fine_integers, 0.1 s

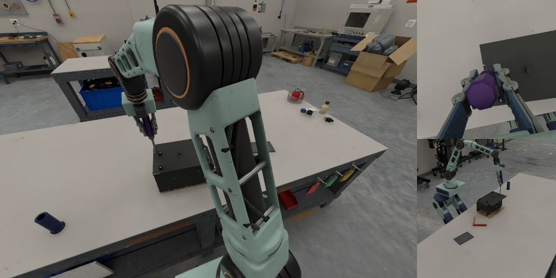R 572 173 297, 27 0 -96, 0 -100 0, 27. Base. Camera 0 108 691, 72 -25 -65, -32 -95 0
57248,17323,29698,-31121,-16,-4226,2741,0,0,0

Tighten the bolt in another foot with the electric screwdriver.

57146,17379,29009,-31107,-28,-4216,39,1,-2,0
